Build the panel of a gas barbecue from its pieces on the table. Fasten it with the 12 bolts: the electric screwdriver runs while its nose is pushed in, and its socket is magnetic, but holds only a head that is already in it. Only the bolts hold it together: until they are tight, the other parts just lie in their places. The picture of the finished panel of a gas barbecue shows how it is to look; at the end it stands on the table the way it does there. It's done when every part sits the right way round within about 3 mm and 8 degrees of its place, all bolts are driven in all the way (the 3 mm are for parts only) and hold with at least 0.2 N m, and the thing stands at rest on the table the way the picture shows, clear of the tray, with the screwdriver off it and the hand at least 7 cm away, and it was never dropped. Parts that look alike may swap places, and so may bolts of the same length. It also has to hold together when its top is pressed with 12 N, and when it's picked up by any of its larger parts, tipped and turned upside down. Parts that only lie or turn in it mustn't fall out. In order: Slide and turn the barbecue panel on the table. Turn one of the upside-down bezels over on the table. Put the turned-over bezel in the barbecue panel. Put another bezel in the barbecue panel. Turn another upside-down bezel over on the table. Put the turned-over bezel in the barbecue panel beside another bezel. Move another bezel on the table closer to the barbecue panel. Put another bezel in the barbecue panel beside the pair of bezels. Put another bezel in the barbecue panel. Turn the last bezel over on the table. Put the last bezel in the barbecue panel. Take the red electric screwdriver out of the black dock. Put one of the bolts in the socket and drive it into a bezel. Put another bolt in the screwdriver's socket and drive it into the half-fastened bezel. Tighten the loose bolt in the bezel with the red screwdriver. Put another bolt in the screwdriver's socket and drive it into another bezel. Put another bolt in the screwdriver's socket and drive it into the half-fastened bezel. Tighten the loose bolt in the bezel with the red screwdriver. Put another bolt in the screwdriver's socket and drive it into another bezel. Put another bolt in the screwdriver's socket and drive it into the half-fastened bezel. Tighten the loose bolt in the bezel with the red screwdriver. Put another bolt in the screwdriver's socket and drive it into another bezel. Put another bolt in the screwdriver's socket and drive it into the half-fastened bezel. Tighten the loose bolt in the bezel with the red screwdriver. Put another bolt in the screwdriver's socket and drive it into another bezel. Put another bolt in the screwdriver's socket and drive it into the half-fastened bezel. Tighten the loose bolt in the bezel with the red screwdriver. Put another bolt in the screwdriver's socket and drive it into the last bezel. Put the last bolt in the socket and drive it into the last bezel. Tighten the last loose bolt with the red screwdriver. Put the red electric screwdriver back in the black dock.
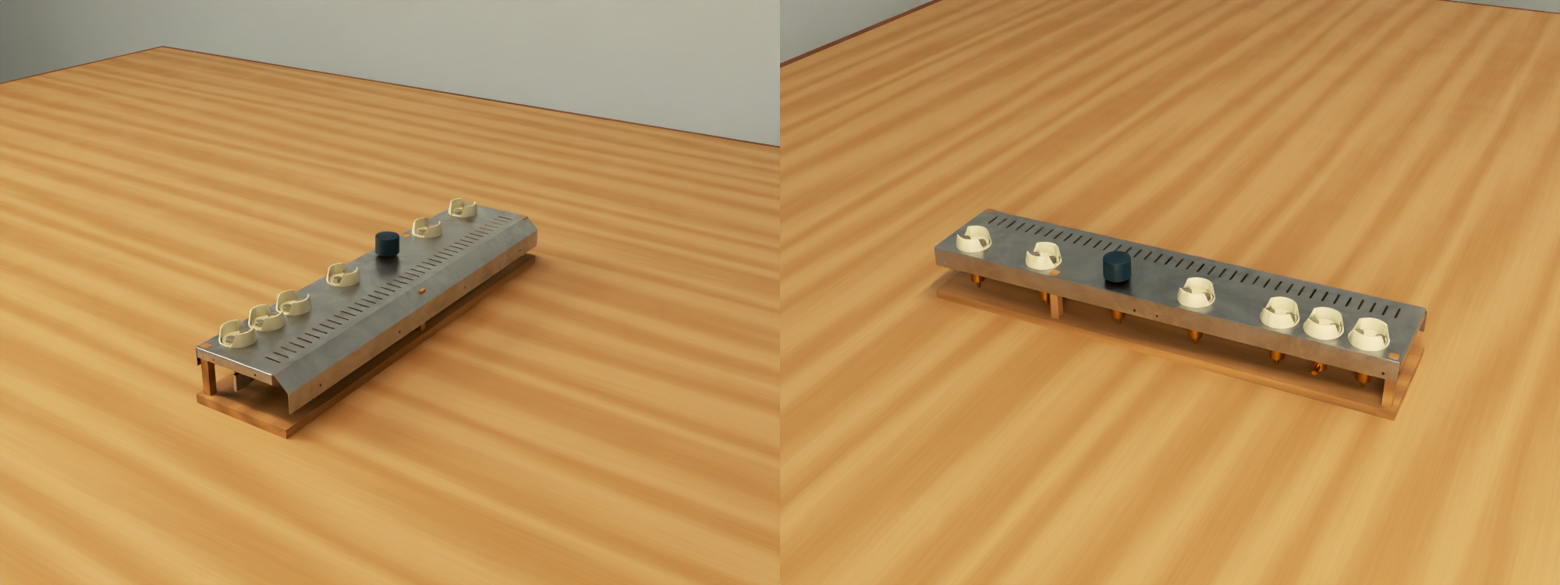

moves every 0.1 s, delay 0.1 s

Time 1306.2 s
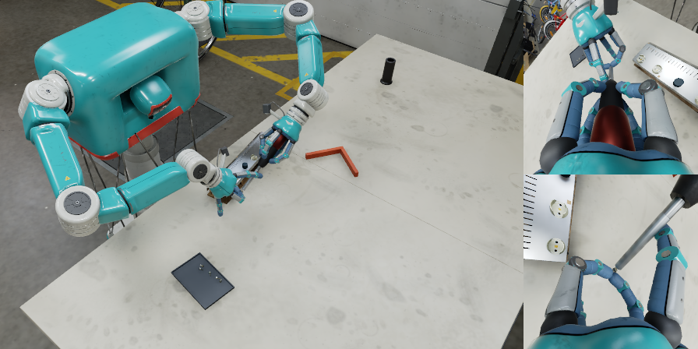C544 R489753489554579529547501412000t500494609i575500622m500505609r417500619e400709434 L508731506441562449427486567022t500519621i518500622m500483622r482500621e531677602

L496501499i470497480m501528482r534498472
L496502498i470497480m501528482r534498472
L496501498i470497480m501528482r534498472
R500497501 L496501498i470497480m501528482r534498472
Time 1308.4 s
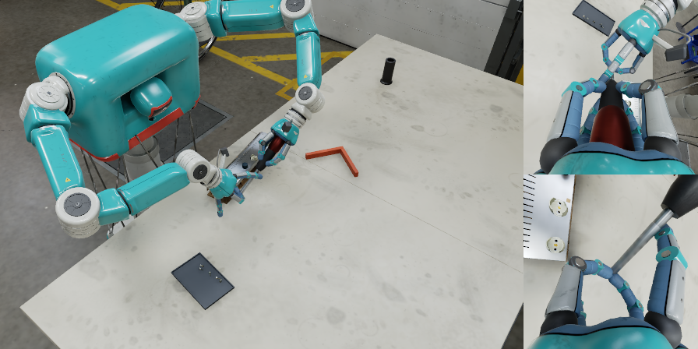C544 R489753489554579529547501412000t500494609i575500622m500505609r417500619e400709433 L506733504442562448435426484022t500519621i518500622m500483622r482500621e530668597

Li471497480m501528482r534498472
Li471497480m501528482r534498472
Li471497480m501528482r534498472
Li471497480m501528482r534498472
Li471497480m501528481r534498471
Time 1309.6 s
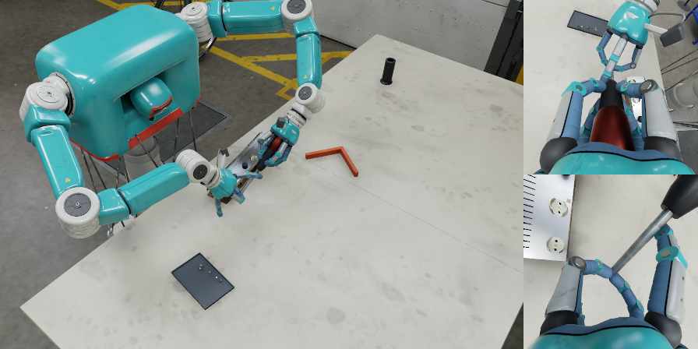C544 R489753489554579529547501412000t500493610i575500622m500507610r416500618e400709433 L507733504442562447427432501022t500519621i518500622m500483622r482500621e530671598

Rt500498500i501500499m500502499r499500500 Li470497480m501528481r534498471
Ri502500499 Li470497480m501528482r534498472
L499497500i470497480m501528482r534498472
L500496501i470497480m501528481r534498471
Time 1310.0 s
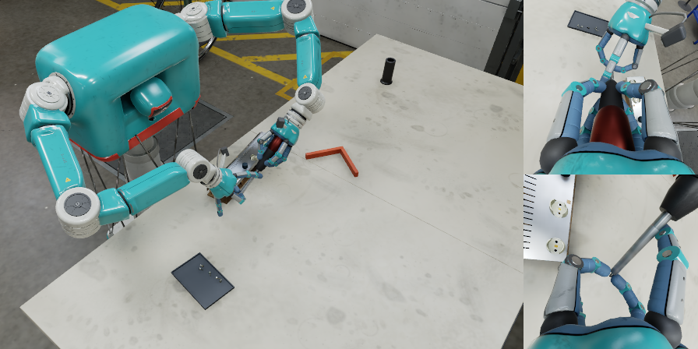C544 R489753489554579529547501412007t500490610i575500621m500510610r416500618e400709433 L506733504442562447427432501022t500519621i518500622m500483622r482500621e530671598

Ri501500500 L502494503i470497480m501528481r534498471
L506490506i470497480m501528481r534498471
Rm500499500 L509487509i470497480m501528481r534498471
L511485511i470497480m501528481r534498471
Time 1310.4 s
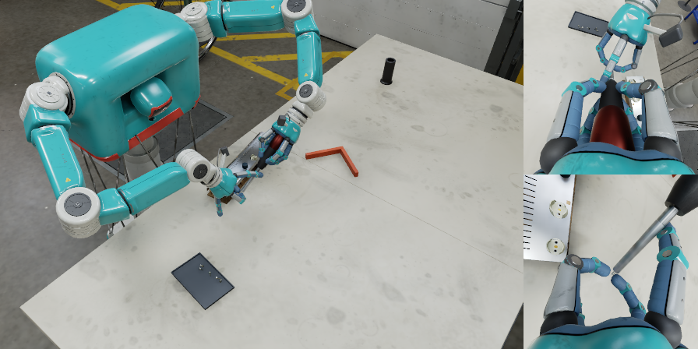C544 R489753489554579529547501412007t500490610i578500621m500510609r416500618e400709433 L508732505442562447427432501022t500519621i518500622m500483622r482500621e530670599

L510487509i470497480m501528481r534498471
Ri499500500 Li470497480m501528481r534498471
Li470497480m501528481r534498471
Li470497480m501529481r534498471
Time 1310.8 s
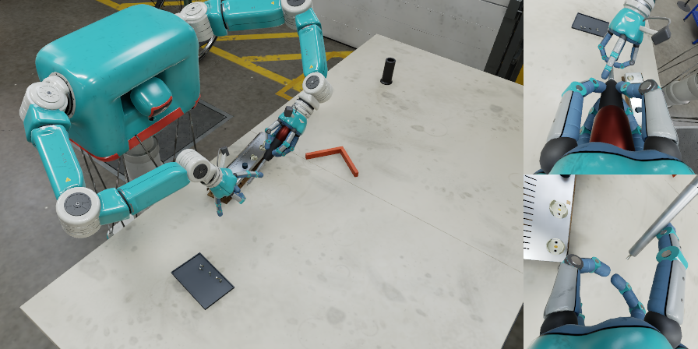C544 R489753489554579529547501412006t500490610i577500621m500510609r416500618e400709433 L512728508442562447427432501022t500519621i518500622m500483622r482500621e530668603

Ri499500501 Li470497480m501529481r534498472
Li470497480m501529481r534497472
Li470497480m501529481r534497472
Li470497480m501529481r534497472
Ri499500500 Li470497480m501529481r534497472
Li470497480m501529481r534497472
Li470497480m501529481r534497472
Ri499500500 Li470497480m501529481r534497472
Li470497480m501529481r534497472
Li470497480m501529481r534497472
Li470497480m501529481r534497472
Li470497480m501529481r534497472
Li470497480m501529481r534497472
Li470497480m501529481r534497472
Li470497480m501529481r534497472
Li470497480m501529481r534497472
Li470497480m501529481r534497472
Li470497480m501529481r534497472
Li470497480m501529481r534497472
Ri500500501 Li470497480m501529481r534497472
Li470497480m501529481r534497472
Ri501500500 Li470497480m501529481r534497472
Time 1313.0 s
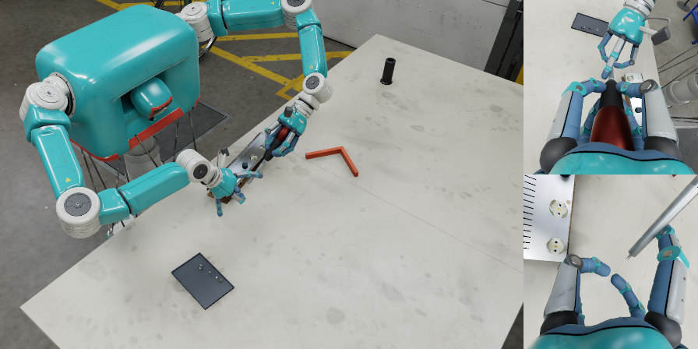C544 R489753489554579529547501412006t500490610i576500621m500510609r416500618e400709433 L512728508442562447427432501022t500519621i518500622m500483622r482500621e530668603

Li470497480m501529481r534497472
Ri501500499 Li470497480m501529481r534497472
Li470497480m501529481r534497472
Li470497480m501529481r534497472
Ri499500500 Li470497480m501529481r534497472
Li470497480m501529481r534497472
Li470497480m501529481r534497472
Li470497480m501529481r534497472
Ri500500501 Li470497480m501529481r534497472
Li470497480m501529481r534497472
Ri499500501 Li470497480m501529481r534497472
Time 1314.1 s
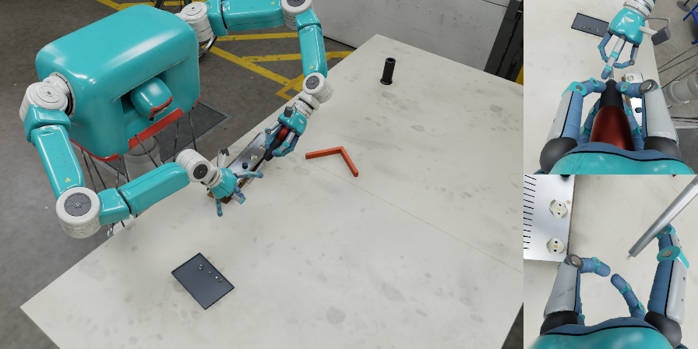C544 R489753489554579529547501412006t500490610i577500621m500510609r416500618e400709433 L512728508442562447427432501022t500519621i518500622m500483622r482500621e530668603

Ri499500500 Li470497480m501529481r534497472
Ri501500500 Li470497480m501529481r534497472
Ri500500499 Li470497480m501529481r534497472
Li470497480m501529481r534497472
Ri500500499 Li470497480m501529481r534497472
Ri499500500 Li470497480m501529481r534497472
Ri499500501 Li470497480m501529481r534497472
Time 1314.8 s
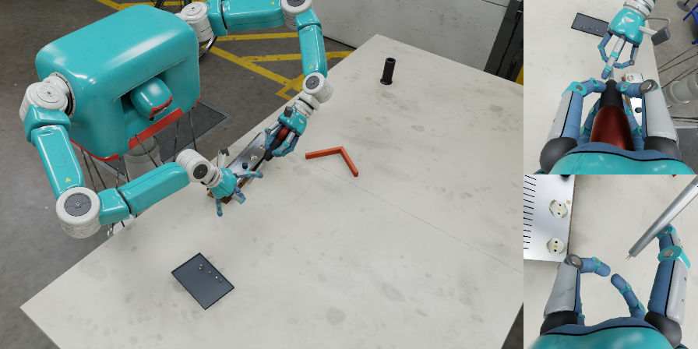C544 R489753489554579529547501412006t500490610i577500621m500510609r416500618e400709433 L512728508442562447427432501022t500519621i518500622m500483622r482500621e530668603

Li470497480m501529481r534497472
Li470497480m501529481r534497472
Li470497480m501529481r534497472
Li470497480m501529481r534497472
Li470497480m501529481r534497472
Li470497480m501529481r534497472
Li470497480m501529481r534497472
Li470497480m501529481r534497472
Li470497480m501529481r534497472
Li470497480m501529481r534497472
Li470497480m501529481r534497472
Li470497480m501529481r534497472
Li470497480m501529481r534497472
Ri499500500 Lt500480488i470497480m501529481r534497472
Li470497480m501529481r534497472
Li470497480m501529481r534497472
Li470497480m501529481r534497472
Li470497480m501529481r534497472
Li470497480m501529481r534497472
Li470497480m501529481r534497472
Li470497480m501529481r534497472
Li470497480m501529481r534497472
Li470497480m501529481r534497472
Li470497480m501529481r534497472
Li470497480m501529481r534497472
Li470497480m501529481r534497472
Ri500500501 Li470497480m501529481r534497472
Li470497480m501529481r534497472
Li470497480m501529481r534497472
Ri501500500 Li470497480m501529480r534497472
Li470497480m501529480r534497472
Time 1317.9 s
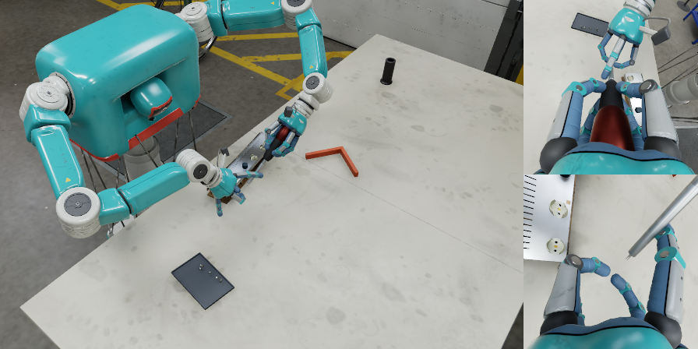C544 R489753489554579529547501412006t500490610i578500621m500510609r416500618e400709433 L512728508442562447427432501022t500519621i518500622m500483622r482500621e530668603

Ri501500499 Li470497480m501529481r534497472
Li470497480m501529481r534497472
Li470497480m501529480r534497472
Ri499500500 Li470497480m502529480r534497472
Li470497480m502529480r534497472
Ri498500501 Li470497480m502529480r534497472
Li470497480m502529480r534497472
Li470497480m502529480r534497472
Li470497480m502529480r534497472
Li470497480m502529480r534497472
Ri499500500 Li470497480m502529480r534497472
Li470497480m502529480r534497472
Li470497480m502529480r534497472
Li470497480m502529480r534497472
Li470497480m502529480r534497472
Li470497480m502529480r534497472
Li470497480m502529480r534497472
Li470497480m502529480r534497472
Li470497480m502529480r534497472
Li470497480m502529480r534497472
Ri501500500 Li470497480m502529480r534497472
Li470497480m502529480r534497472
Li470497480m502529480r534497472
Li470497480m502529480r534497472
Ri499500500 Li470497479m502529480r534497472
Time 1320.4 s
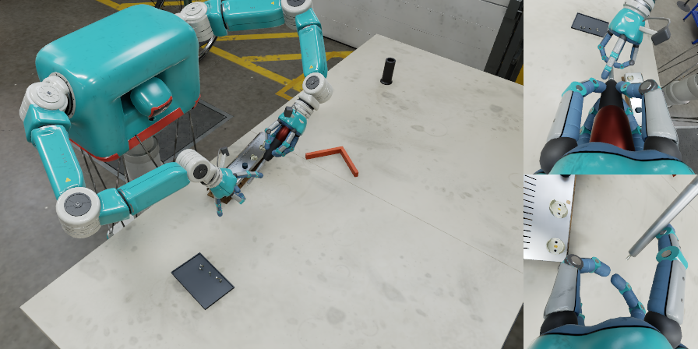C544 R489753489554579529547501412006t500490610i576500621m500510609r416500618e400709433 L512728508442562447427432501022t500519621i518500622m500483622r482500621e530668603

Li470497479m502529480r534497472
Li470497480m502529480r534497472
Li470497480m502529480r534497472
Li470497480m502529480r534497472
Li470497479m502529480r534497472
Li470497479m502529480r534497472
Li470497480m502529480r534497472
Li470497480m502529480r534497472
Li470497479m502529480r534497472
Li470497479m502529480r534497472
Li470497479m502529480r534497472
Li470497480m502529480r534497472
Li470497480m502529480r534497472
Li470497479m502529480r534497472
Li470497479m502529480r534497472
Ri500500501 Li470497479m502529480r534497472
Li470497479m502529480r534497472
Li470497479m502529480r534497472
Ri501500500 Li470497479m502529480r534497472
Li470497479m502530480r534497472
Li470497479m502530480r534497472
Li470497479m502530480r534497472
Ri499500500 Li470497480m502530480r534497472
Li470497479m502530480r534497472
Li470497479m502530480r534497472
Ri500500499 Li470497479m502530480r534497472
Li470497479m502530480r534497472
Ri499500500 Li470497479m502530480r534497472
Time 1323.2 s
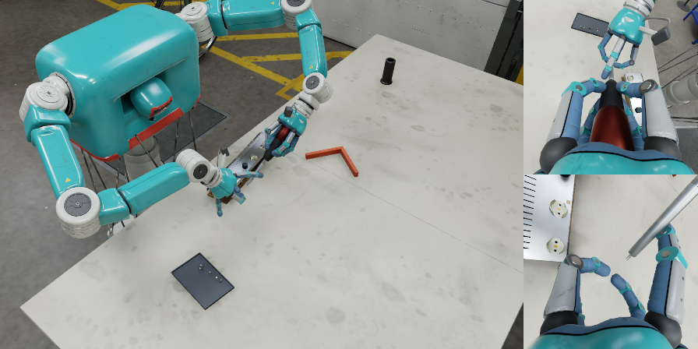C544 R489753489554579529547501412006t500490610i577500621m500510609r416500618e400709433 L512728508442562447427432501022t500519621i518500622m500483622r482500621e530668603

Ri498500500 Li470497479m502530480r534497472
Li470497479m502530480r534497472
Ri499500501 Li470497479m502530480r534497472
Ri498500501 Li470497479m502530480r534497472
Li470497479m502530480r534497472
Ri499500501 Li470497479m502530480r534497472
Ri499500501 Li470497479m502530480r534497472
Ri500500501 Li470497479m502530480r534497472
Ri501500500 Li470497479m502530479r534497472
Li470497479m502530479r534497472
L500497502i470497479m502530480r534497472
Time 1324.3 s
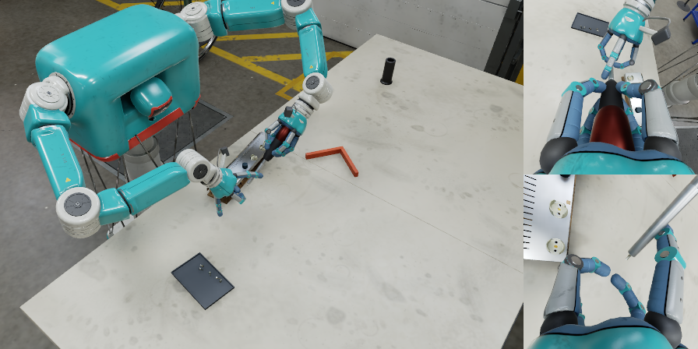C544 R489753489554579529547501412006t500490610i576500622m500510609r416500618e400709433 L512728508442562447427432501022t500519621i518500622m500483622r482500621e530668603

L501495504500500499500i470497479m502530480r534497472
R498498500i501500499 L502492507500501497500i470497479m502530479r534497472
R496497498 L503488511500503495500i470497479m502530479r534497472
R492495494i506500497m500501501r497500498 L501486515500505491500i470497479m502530479r534497472e496481508
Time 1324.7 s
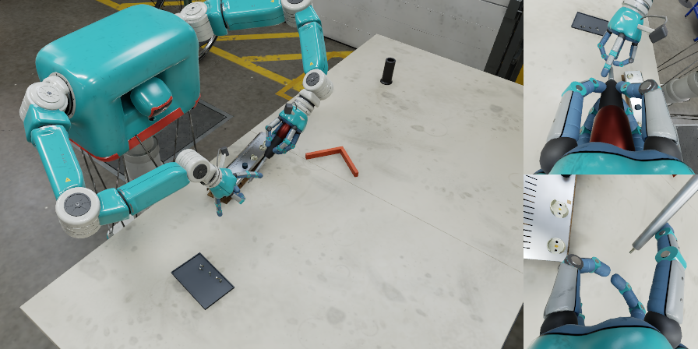C544 R489753489554579529547501412006t500490610i576500621m500510609r416500618e400709433 L512726510443564448425434502022t500519621i518500622m500483622r482500621e530667604

R485491490499501502500t500499501i512500493r493500495 L497487517501508486500i470497479m502530479r534497472
R478488487498501505500i514500492m500502501r492500494 L493488519503511482500i470497479m502530479r534497472
R471485484498502507500t500499501i513500492m500502501r492500494 L490490520504513480500i470497479m502530479r534497472
R466484482497503509500i508500494 L488492520504515479500i470497479m502530479r534497472
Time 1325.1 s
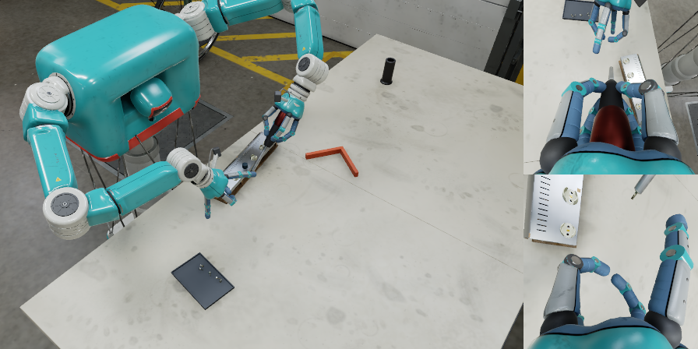C544 R481749484550582527546501411008t500489610i589500614m500511610r409500613e396706430 L511721518452577457413453512022t500519621i518500622m500483622r482500621e527657608

R462485480497503510500i504500496r496500496 L485495519505516480500i470497479m502530479r534497472
R461486480496503511500i503500497 L485497519506516481500i470497479m502530479r534497472
R460486479496503512500 L485499518507517481500i470497479m502530479r534497472
R459486479496504512500 L484501518507517482500i470497479m502530479r534497472e488476488
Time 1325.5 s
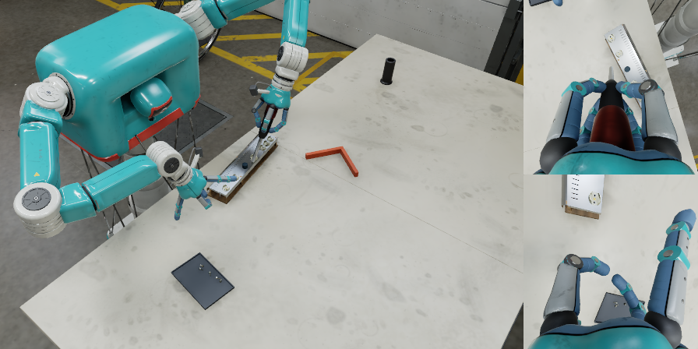C544 R465744475538590520541503409009t500489611i593500612m500512611r405500609e386697424 L506721526470591473408478531022t500519621i518500622m500483622r482500621e523646608

R458488479496504512500 L483503517508518483500i470497479m502530479r534497472
R459490480495504512500 L484504516509517484500i470497479m502530479r534497472
R460492480495504512500 L486506515509515487500i470497479m502530480r534497472
R461493479495504511500 L488505512508512490500i470497479m502530480r534497472
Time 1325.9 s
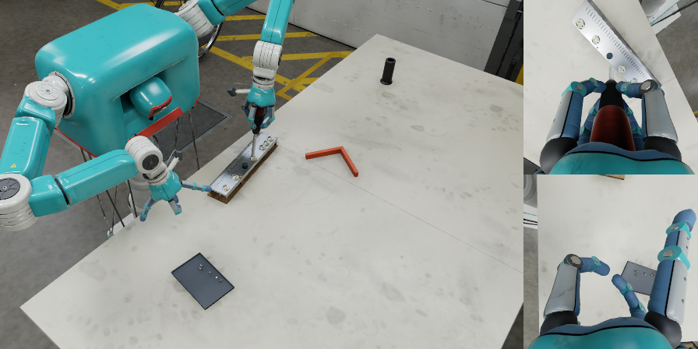C544 R446740465522597512535504406010t500489611i593500612m500512611r404500608e374688421 L500724534489599491416496553022t500519621i518500622m500483622r482500621e518637602

R460494479495504511500 L491503509506509493500i470497479m502530479r534497472
R461495479495504511500 L494500505503505496500i470497479m502529479r534497472
R465496481495503510500 L498499503501502499500i470497479m502529480r534497472
R472497486496502508500 L499498501i470497479m502529480r534497472
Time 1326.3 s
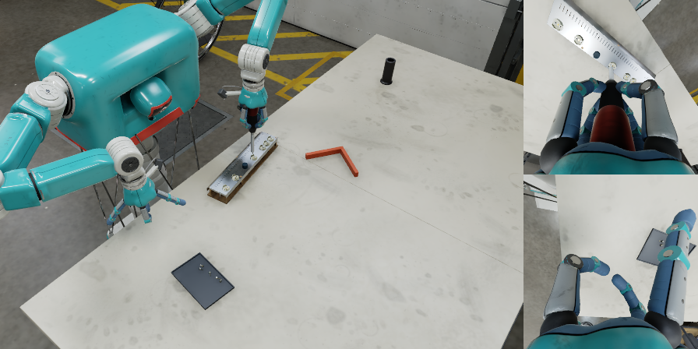C544 R429738455507600504528502404010t500489611i593500612m500512611r404500608e362681421 L497726537498600499422499562022t500519621i518500622m500483621r482500621e515634597

R481498491498502506500 Li470497479m502529480r534497472
R488499495499501503500 Li470497479m502529480r534497472
Li470497479m502529480r534497472
Li470497479m502529480r534497472
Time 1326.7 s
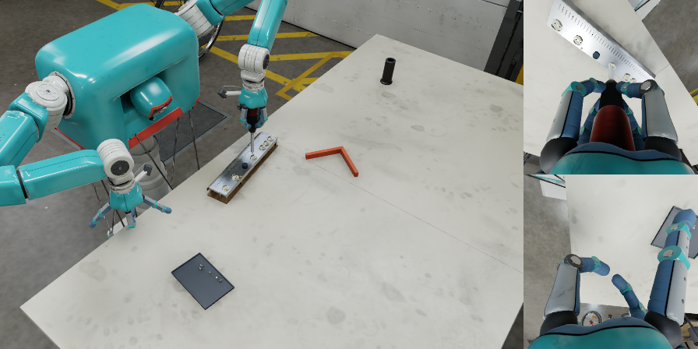C544 R421738452500600501526501404010t500489611i593500612m500512611r404500608e356678421 L497726537497600499422498563022t500519621i518500622m500483622r482500621e515634597

R500498500 Li470497479m502529480r534497472
Li470497479m502529480r534497472
Li470497479m502529480r534497472
Li470497479m502529480r534497472
Li470497479m502529480r534497472
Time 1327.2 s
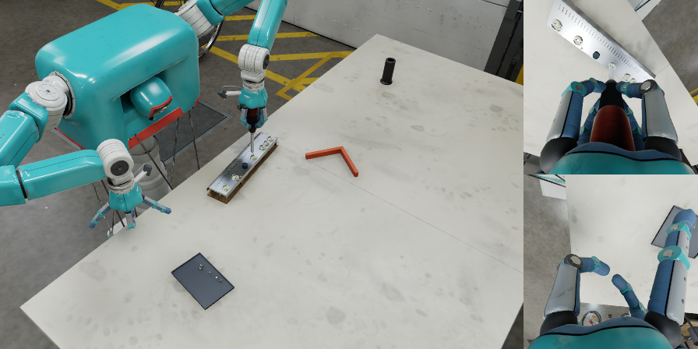C544 R422738451500600501526501404010t500489611i593500612m500512611r404500608e356678421 L497726537497600499422498563022t500519621i518500622m500483622r482500621e515634597

Li470497479m502529480r534497472
Li470497479m502529480r534497472
Li470497479m502529480r534497472
Li470497479m502529480r534497472
Li470497479m502529480r534497472
Li470497479m502529480r534497472
Li470497479m502529480r533497472
Li470497479m502529480r533497472
Li470497479m502529480r533497472
Li469497479m502529480r533497473
Li469497479m502529480r533497473
Li469497479m502529480r533497473
Li469497479m502529480r533497473
Li469497479m502529480r533497473
Li469497479m502529480r533497473
Li469497479m502529480r533497473
Li469497479m502529480r533497473
Li469497479m502529480r533497473
Li469497479m502529480r533497473
Li469497479m502529480r533497473
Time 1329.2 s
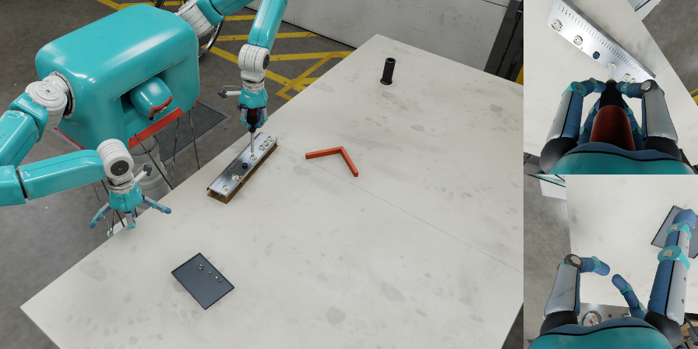C544 R422738451500600501527501404010t500489611i593500612m500512611r404500608e356678421 L497726537497600499422498563022t500519621i518500622m500483622r482500621e515634597

Li469497479m502530480r533497473
Li469497479m502530480r533497473
Li469497479m502529480r533497473
Li469497479m502529480r533497473
Li469497479m502530480r533497473
Li469497479m502530480r533497473
Li469497479m502530480r533497473
Li469497479m502529480r533497473
Li469497479m502529480r533497473
Li469497479m502530480r533497473
Li469497479m502530480r533497473
Li469497479m502530480r533497473
Li469497479m503530480r533497473
Li469497479m503530480r533497473
Li469497479m503530480r533497473
Li469497479m503530480r533497473
Li469497479m503530480r533497473
Li469497479m503530480r533497473
Li469497479m503530480r533497473
Li469497479m503530480r533497473
Li469497478m503530479r533497473
Li469497478m503530479r533497473
Li469497478m503530479r533497473
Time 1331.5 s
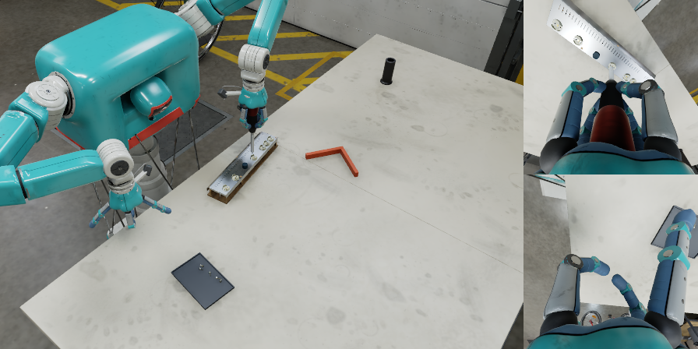C544 R422738451500600501527501404010t500489611i593500612m500512611r404500608e356678421 L497726537497600499422498563022t500519621i518500622m500483622r482500621e515634597

Li469497479m503530480r533497473
Li469497478m503530479r533497473
Li469497478m503530479r533497473
Li469497478m503530479r533497473
Li469497478m503530479r533497473
Li469497478m503530479r533497473
Li469497478m503530479r533497473
Li469497478m503530479r533497473
Li469497478m503530479r533497473
Li469497478m503530479r533497473
Li469497478m503530479r533497473
Li469497478m503530479r533497473
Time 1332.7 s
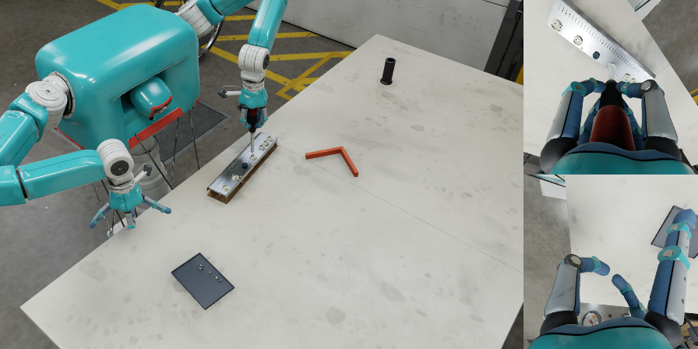C544 R422738451500600501527501404010t500489611i593500612m500512611r404500608e356678421 L497726537497600499422498563022t500519621i518500622m500483622r482500621e515634597

Li469497478m503530479r533497473
Li469497478m503530479r533497473
Li469497478m503530479r533497473
Li469497478m503530479r533497473
L500500500i469497478m503530479r533497473
L500502500i469497478m503530479r533497473
L500503500i469497478m503530479r533497473
L499503500i469497478m503530479r533497473
